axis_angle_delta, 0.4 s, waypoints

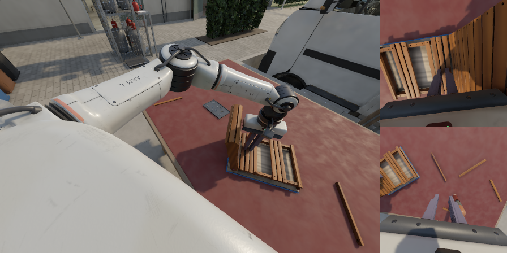R 378 -376 258, -1 0 -100, -34 -94 0, 32. L 517 1 50, -1 1 -100, -29 96 1, 12. Base. Head 35 50. Camera 133 44 535, 53 37 -77, 57 -82 0

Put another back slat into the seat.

left position: -0.1 0.0 0.1; gripper: 2.7
base: 0.0 0.0 0.0
